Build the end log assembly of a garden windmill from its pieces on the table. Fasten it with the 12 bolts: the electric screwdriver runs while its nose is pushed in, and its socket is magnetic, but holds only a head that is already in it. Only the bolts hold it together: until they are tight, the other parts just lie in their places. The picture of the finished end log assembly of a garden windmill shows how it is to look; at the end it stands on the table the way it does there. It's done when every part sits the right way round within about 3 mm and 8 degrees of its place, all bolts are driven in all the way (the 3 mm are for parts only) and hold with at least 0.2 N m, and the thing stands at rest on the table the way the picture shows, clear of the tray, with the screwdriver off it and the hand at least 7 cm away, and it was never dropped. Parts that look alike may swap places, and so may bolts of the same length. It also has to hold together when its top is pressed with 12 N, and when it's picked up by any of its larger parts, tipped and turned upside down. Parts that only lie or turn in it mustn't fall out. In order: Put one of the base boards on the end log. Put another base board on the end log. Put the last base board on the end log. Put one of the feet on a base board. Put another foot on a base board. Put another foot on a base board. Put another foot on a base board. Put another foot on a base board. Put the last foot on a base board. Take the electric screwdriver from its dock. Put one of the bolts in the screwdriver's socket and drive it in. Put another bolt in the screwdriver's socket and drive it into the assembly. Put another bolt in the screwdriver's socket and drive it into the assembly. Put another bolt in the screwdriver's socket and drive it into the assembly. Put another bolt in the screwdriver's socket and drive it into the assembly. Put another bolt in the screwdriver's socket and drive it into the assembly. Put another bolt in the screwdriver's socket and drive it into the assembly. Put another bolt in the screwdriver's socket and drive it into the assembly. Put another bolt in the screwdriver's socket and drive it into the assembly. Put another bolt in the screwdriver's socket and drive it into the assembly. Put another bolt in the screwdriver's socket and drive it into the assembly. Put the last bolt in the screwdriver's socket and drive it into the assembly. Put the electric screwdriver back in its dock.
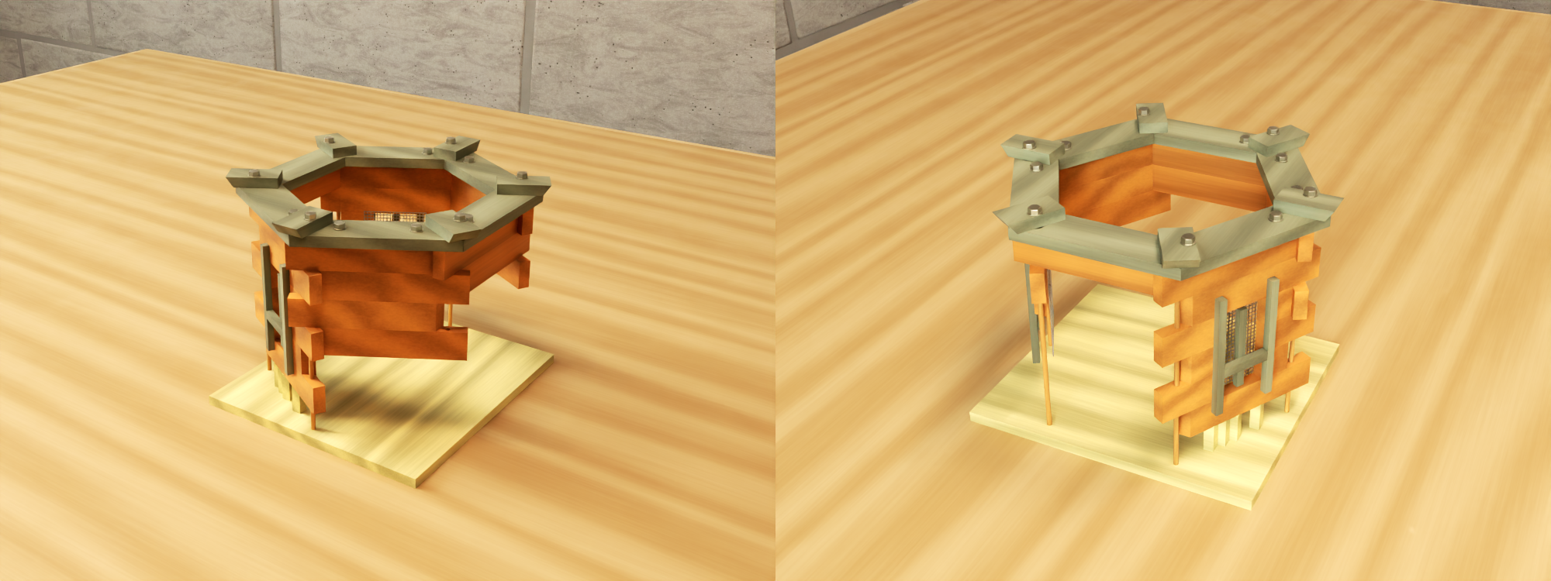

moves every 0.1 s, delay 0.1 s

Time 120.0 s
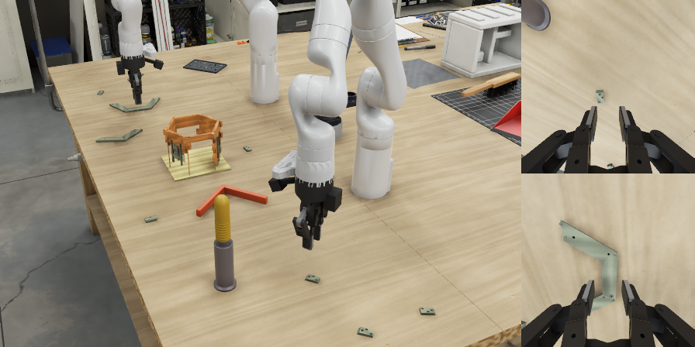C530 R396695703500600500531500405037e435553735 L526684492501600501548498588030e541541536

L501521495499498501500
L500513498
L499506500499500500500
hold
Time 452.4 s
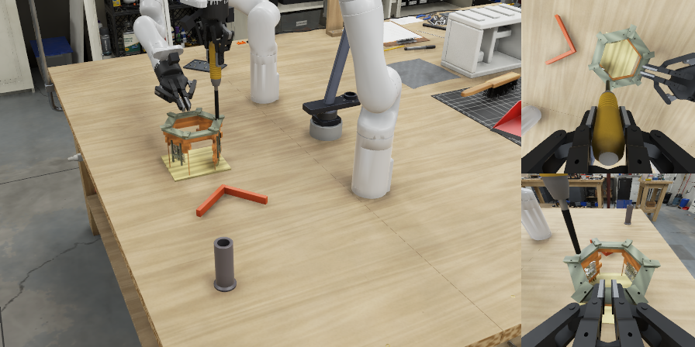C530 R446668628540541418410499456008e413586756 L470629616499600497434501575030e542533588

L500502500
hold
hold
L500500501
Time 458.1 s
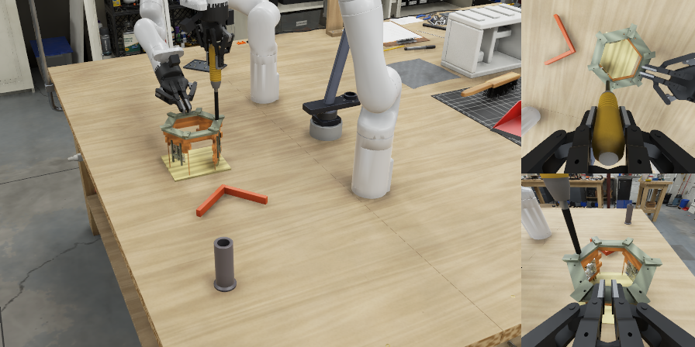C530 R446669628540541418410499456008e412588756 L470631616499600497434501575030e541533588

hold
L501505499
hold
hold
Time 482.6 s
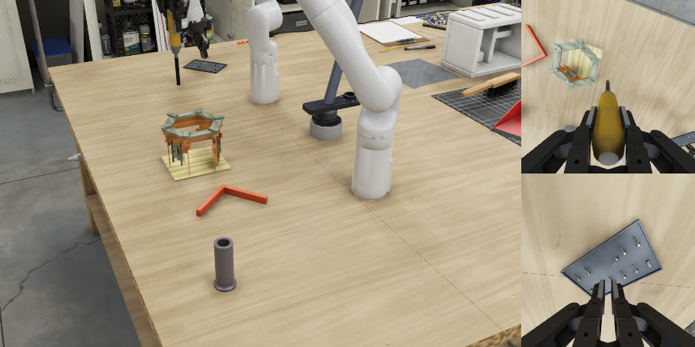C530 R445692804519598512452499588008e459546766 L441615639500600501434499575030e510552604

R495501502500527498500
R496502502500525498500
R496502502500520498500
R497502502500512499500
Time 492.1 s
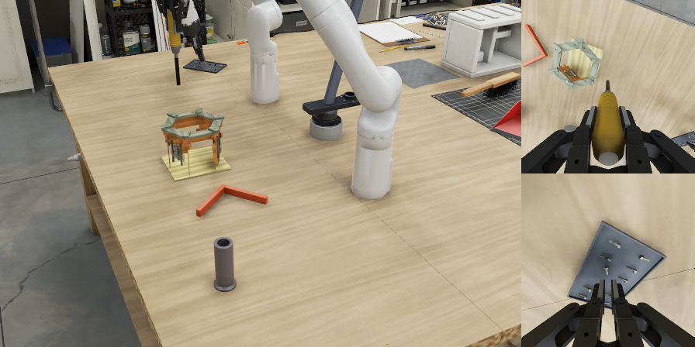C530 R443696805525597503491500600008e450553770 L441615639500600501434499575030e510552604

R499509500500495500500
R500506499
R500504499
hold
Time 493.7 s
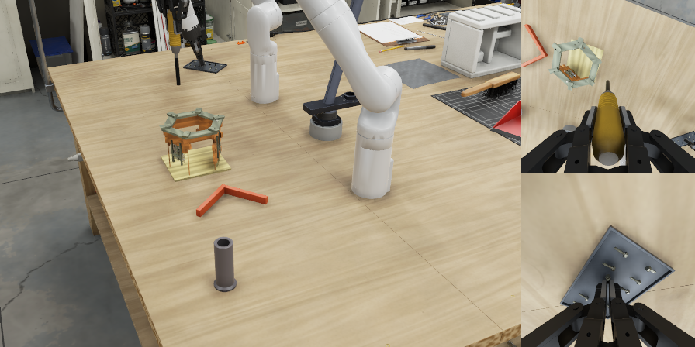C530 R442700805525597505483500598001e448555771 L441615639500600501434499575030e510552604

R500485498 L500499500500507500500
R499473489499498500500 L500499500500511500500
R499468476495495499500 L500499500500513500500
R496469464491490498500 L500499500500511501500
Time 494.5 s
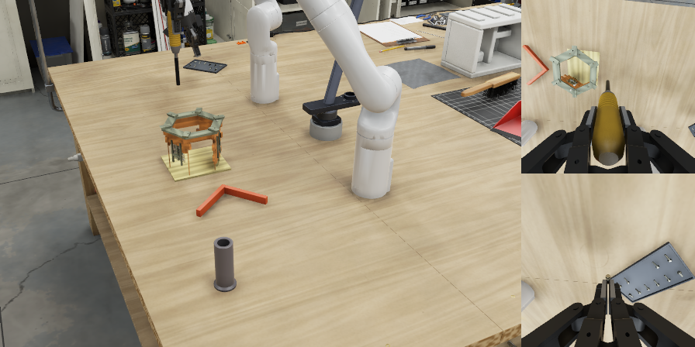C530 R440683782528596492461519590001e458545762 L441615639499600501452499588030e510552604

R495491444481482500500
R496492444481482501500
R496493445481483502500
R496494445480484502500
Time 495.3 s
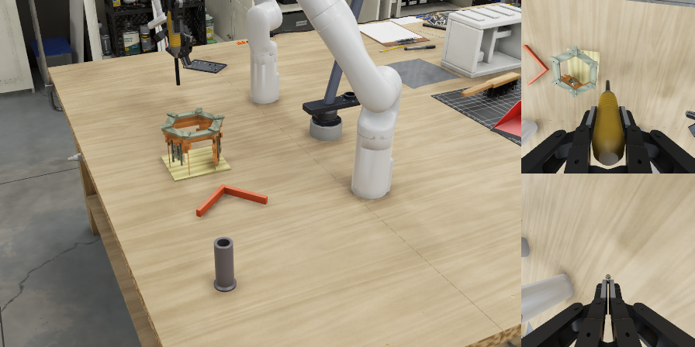C530 R436677735535584459424551540001e457547765 L441615639499600501452499587030e510552603

R497498444480486507500
R498497445479486507500
R498496446479487508500e483522520
R497494445479487509500
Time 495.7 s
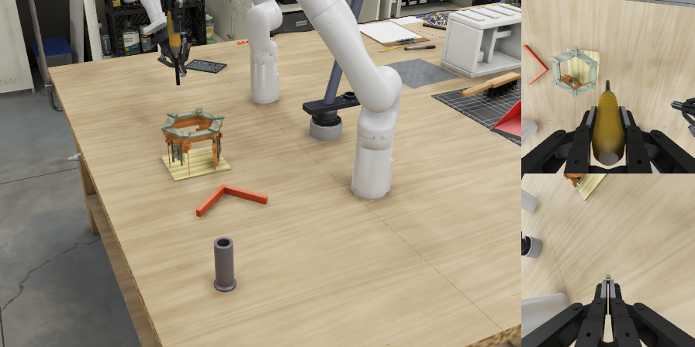C530 R434676712538574444413549507001e450553769 L441615639499600501452499587030e510552603

R496493445479488510500
R497494444480489510500
R497496443479490510500
R499496443479490511500
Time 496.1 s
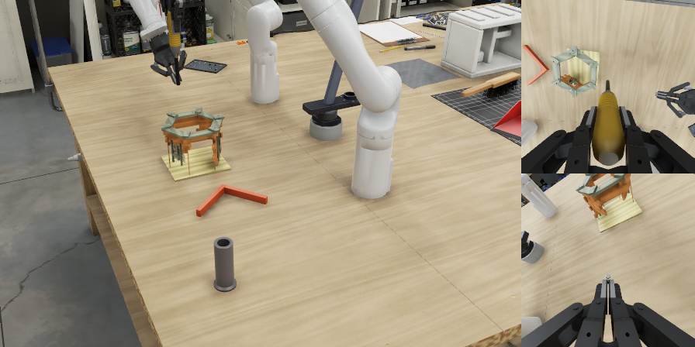C530 R433674691539563433409537482001e442563775 L441615639499600501452499587030e510552603

R501495445479491512500
R503493445480493512500
R504492445482494511500
R506490447487496508500
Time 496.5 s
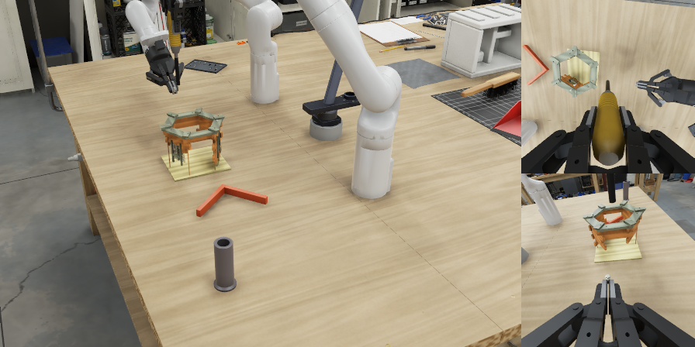C530 R433672668540549423409513461001e430578779 L441615639499600501452499587030e510552603

R507489451491498505500
R509488461
R510489471498500501500
R509491480
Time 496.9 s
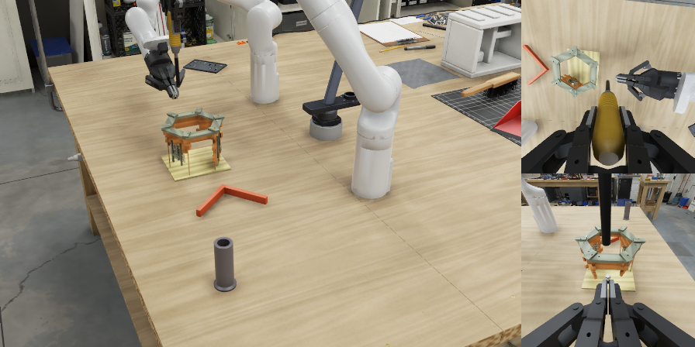C530 R437666646541541419410500455001e421587774 L441615639499600501452499587030e510552604

R506494487
R503497494
hold
hold
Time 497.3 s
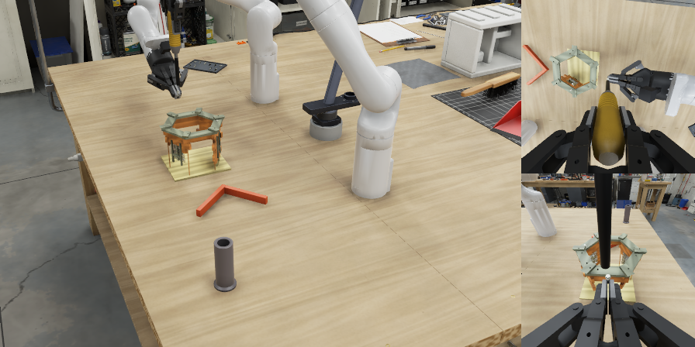C530 R439664641540541418410499455001e419586770 L441615639499600501452499587030e510552604

hold
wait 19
L500500500500499500500
L499502500500492500500
L498505500500483500500
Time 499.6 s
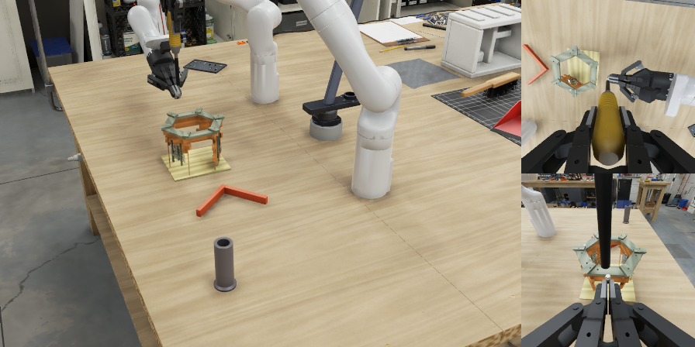C530 R439664641540541418410499456001e419586770 L441615639499600501450499587030e510552603

L498507501500479500500
L499507500500479500500
L501506500500480500500
L501504499500481500500
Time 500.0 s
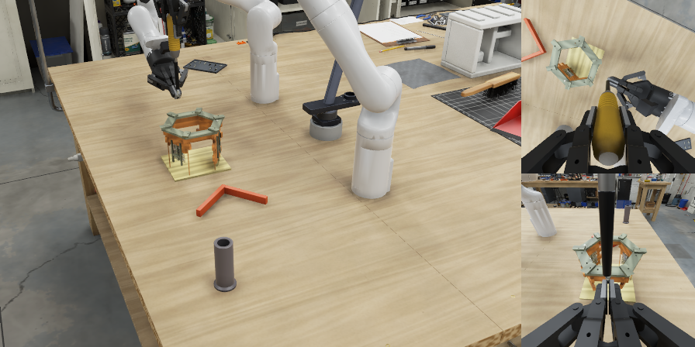C530 R439664641540541418410499456001e419586770 L441618639499600501427499568030e511552605

L501501500500488500500
L500499500500495500500
hold
hold
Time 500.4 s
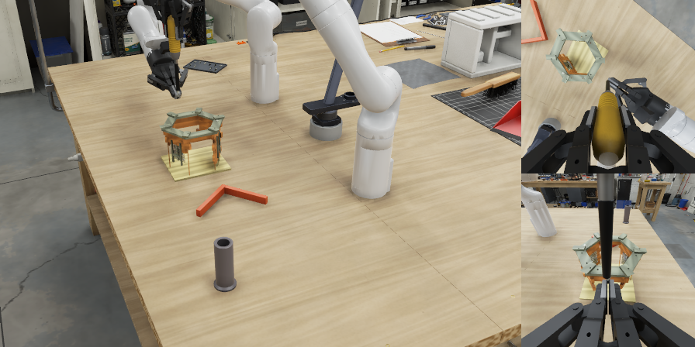C530 R439664641540541418410499456001e419586770 L441619639499600501417499556030e512551605

hold
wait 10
L499499499
hold
hold
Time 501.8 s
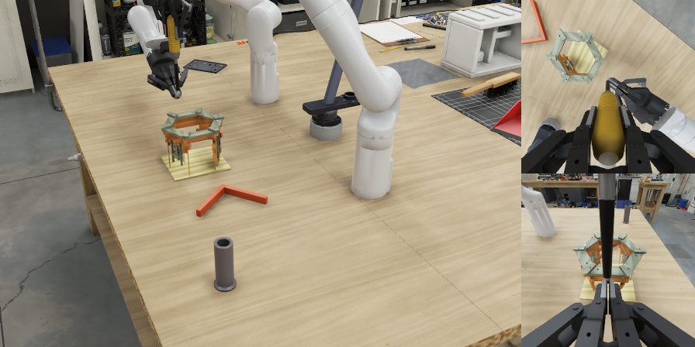C530 R439664641540541418410499456001e419586770 L441619639499600501417499556030e512551605

hold
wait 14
L499501500
L499503500
L500503500
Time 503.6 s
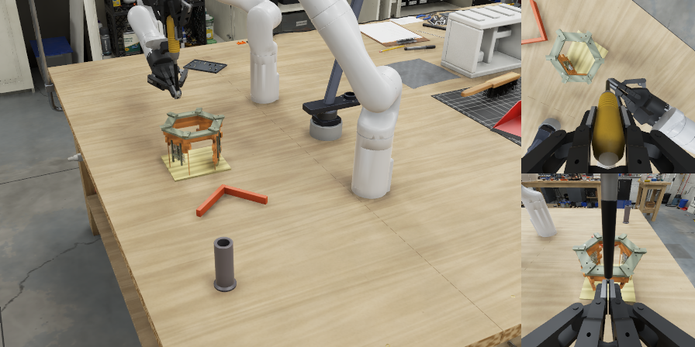C530 R439664641540541418410499456001e419586770 L440619639499600501417499556030e512551605

R500499500
L500501500
hold
hold
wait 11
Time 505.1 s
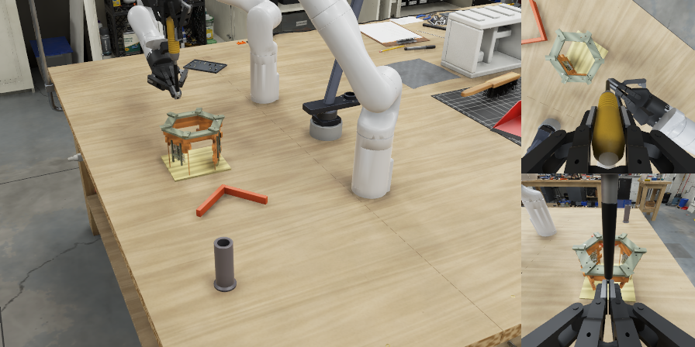C530 R439664641540542418410499456001e419586770 L440619639499600501417499556030e512551605

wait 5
L500501500500498500500
L501500500500493500500
L501500500500490500500
L501500501500490500500
L500500501500492500500
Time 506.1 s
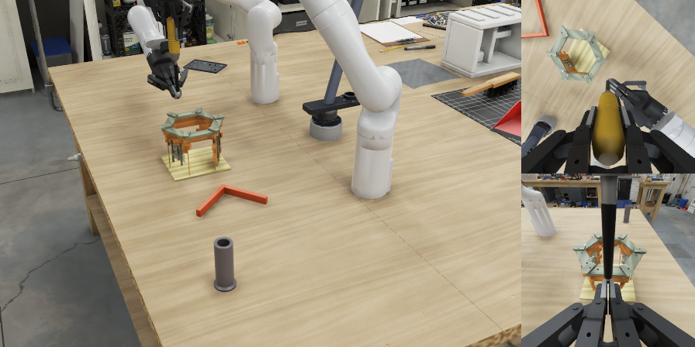C530 R439664641540541418410499456001e419586770 L441619639499600501413499549030e512551605

hold
hold
hold
hold
hold
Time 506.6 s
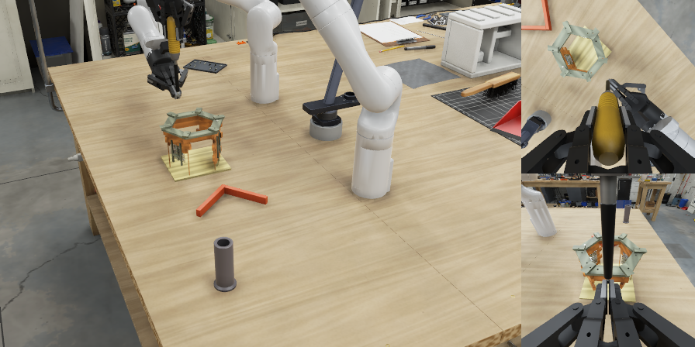C530 R439664641540541418410499456001e419586770 L441619639499600500410499543030e512551606

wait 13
L500500500500502500500
L500500500500508500500
L501500500500514500500
L501500500501516500500
L501500500501517500500
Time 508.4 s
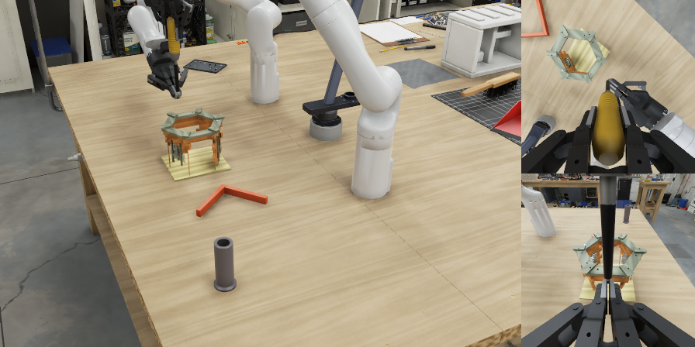C530 R439664641540541418410499456001e419586770 L441619639499600500415499553030e512551606

L500499500500517500500
L500498500500514500500
L500499499501507499500
L500499499
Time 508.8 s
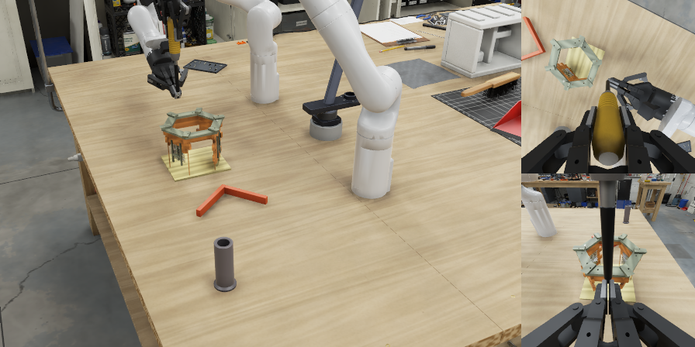C530 R439664641540541418410499456001e419586770 L441620639499600500430499571030e512551604

hold
hold
hold
hold
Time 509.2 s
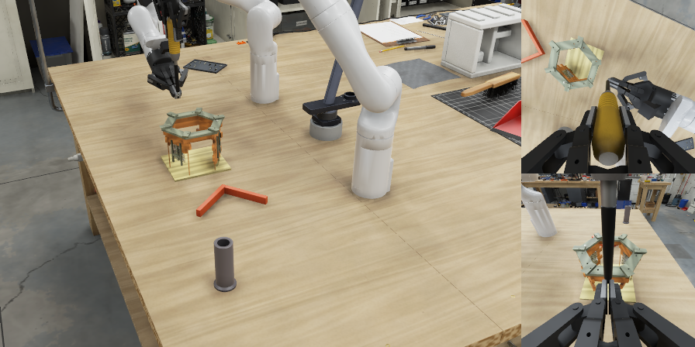C530 R439664641540541418410499456001e419586770 L441620639499600501431499572030e512551604

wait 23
R500500499500500500514
R500500499500500500503
R499502500
R499504500
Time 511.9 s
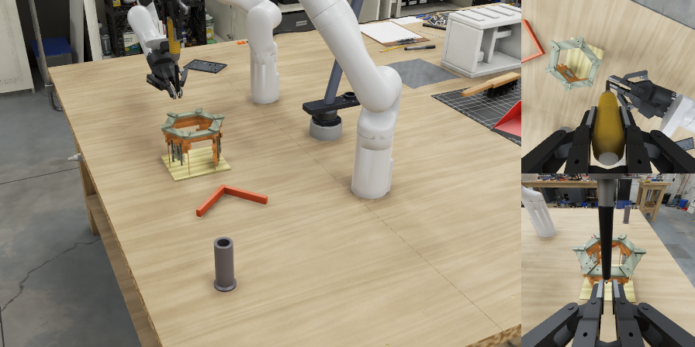C530 R439664641540541418410499456007e419586770 L441620639499600501431499572030e512551604

R500506500 L499500497
R501506500 L500500492500501500500
R501505501 L500500483
L499500475
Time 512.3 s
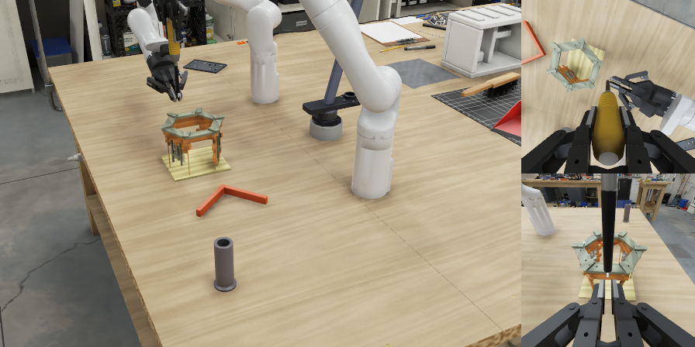C530 R438666641540541418410499456008e418588770 L441620637500600501431499572030e512551603

R501501499 L498499466
R502500495 L497498460500501500500
R506499489 L498497457
R510499484 L498499458500501500500
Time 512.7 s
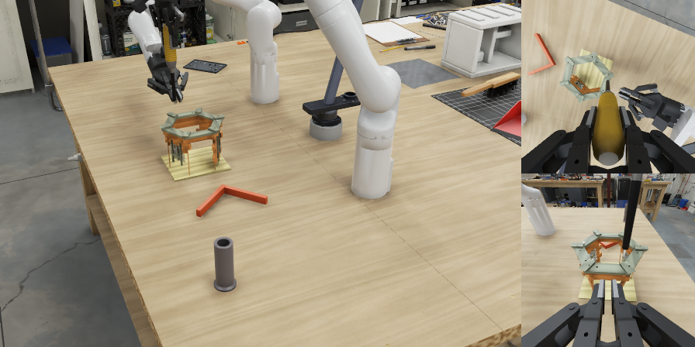C530 R439667640540541418410499456008e417589770 L440620622499600501432499573030e514547596

R513499480 L499502463
R512500477 L501506468
R510501480 L501508476499501500500
R507503486 L500509483
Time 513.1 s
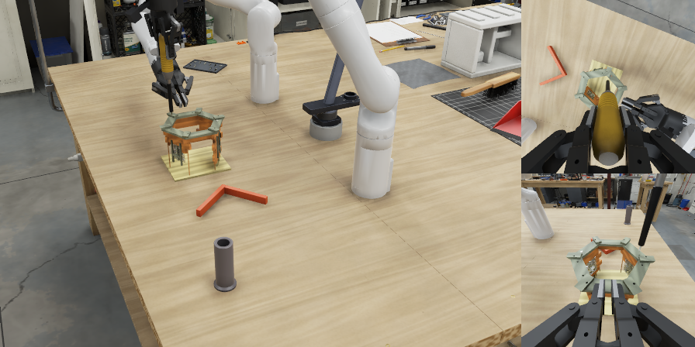C530 R444667631541541418411499455008e414591764 L440622607499600501433499574030e516544589

R504504492 L500509489500501500500
R502503496 L500506493500501500500
R500502499 L499502496
hold
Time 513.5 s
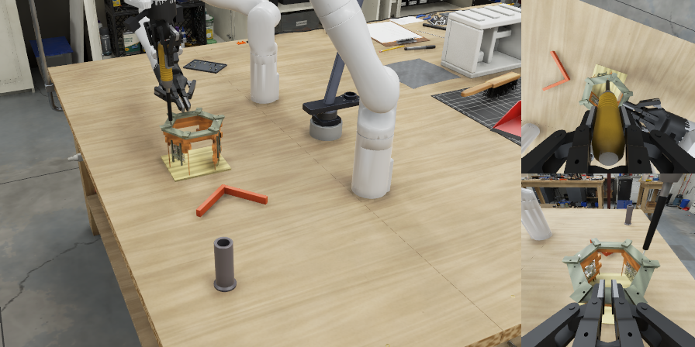C530 R446668628540541418410499455008e411593760 L440625602500600501434499575030e517544586

R500500500
L500500500
hold
hold
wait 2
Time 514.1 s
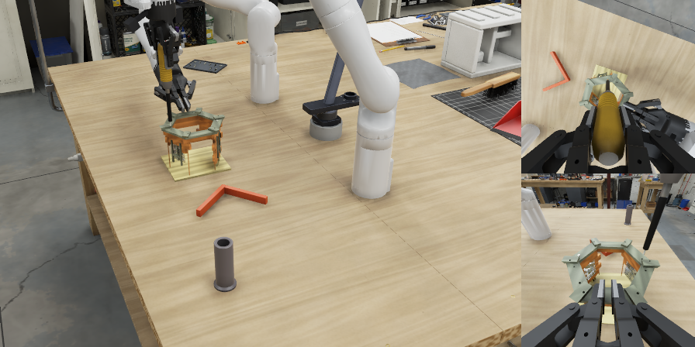C530 R446668628540541418410499456008e411593760 L439625602500600501434499575030e517544586

hold
hold
hold
hold
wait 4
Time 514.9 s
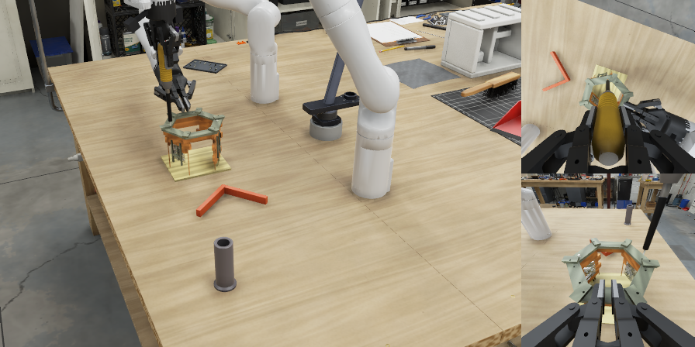C530 R446668628540541418410499456008e411593760 L440625602500600501434499575030e517544586

hold
hold
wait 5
L500500500
L500502500
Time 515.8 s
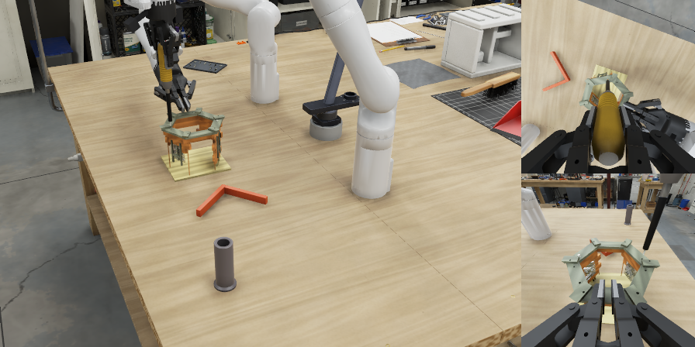C530 R446668628540541418410499456008e411593760 L439625602500600501434499575030e517544586

L500504500
L501505500
L501504500
L500502500
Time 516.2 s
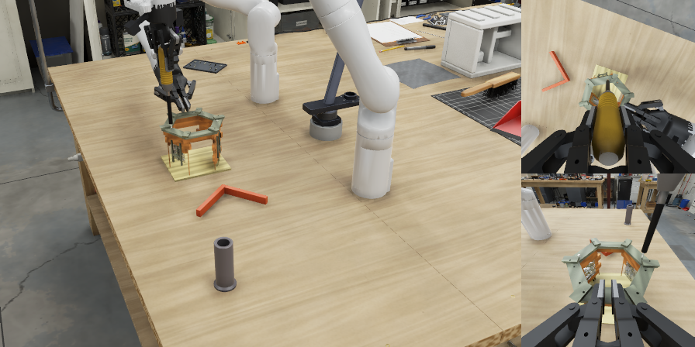C530 R446668628540541418410499456008e411593760 L440627602500600501434499575030e517544586

L500500500
hold
hold
hold
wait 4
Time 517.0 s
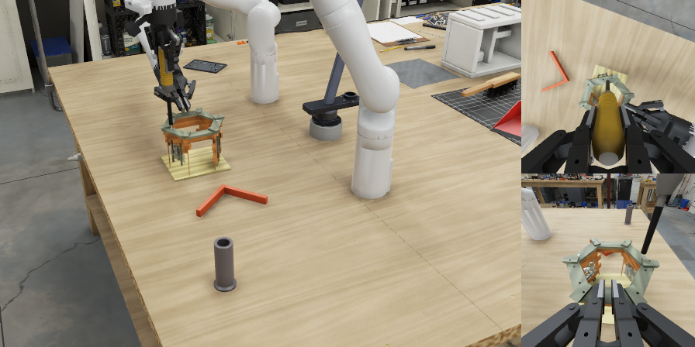C530 R446668628540541418410499456008e411593760 L440628602500600501434499575030e517544586

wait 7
L501499500500500501500
hold
hold
hold
hold
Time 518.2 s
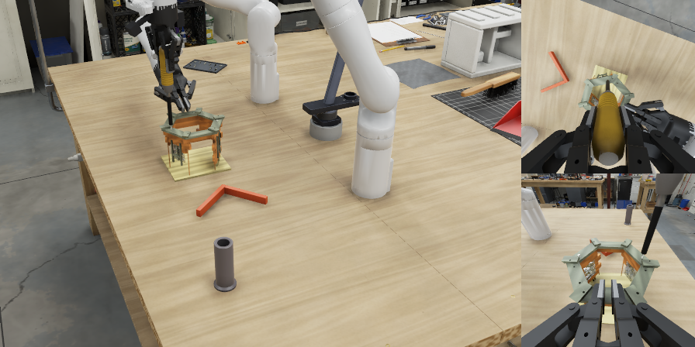C530 R446668628540541418410499456008e411593760 L440628602499600501434498575030e518543586

hold
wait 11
L500500500
L500502500
L501502500
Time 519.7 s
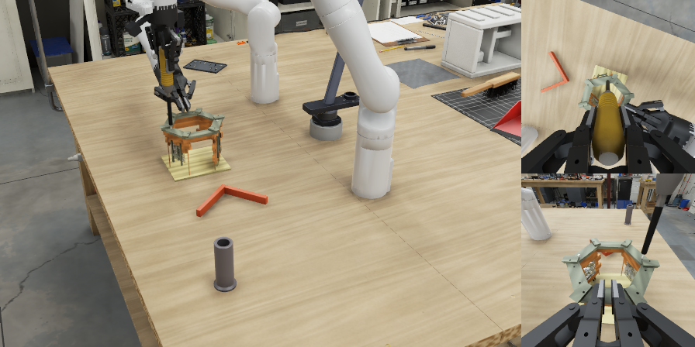C530 R446668628540541418410499456008e411593760 L440628602499600501434498575030e518543586

hold
hold
L501500500500500500500
hold
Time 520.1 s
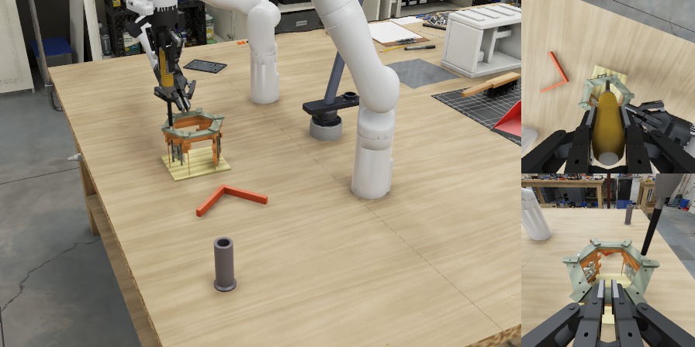C530 R446668628540541418410499456008e411593760 L440629602498600501434498575030e518543586

hold
L500501499500500500500
L500502499
L500503499
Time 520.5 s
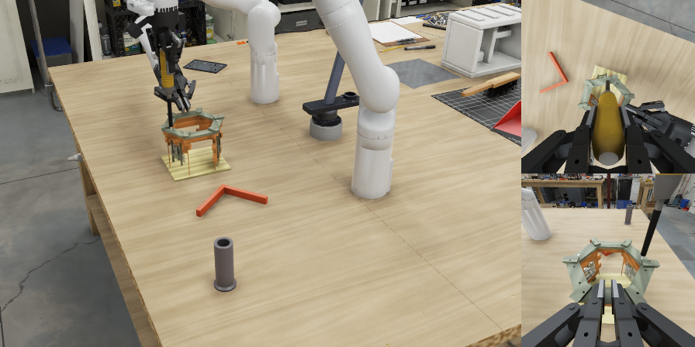C530 R446668628540541418410499456008e411593760 L440629602498600501434498575030e519543586

L500502500
L500502500
hold
hold
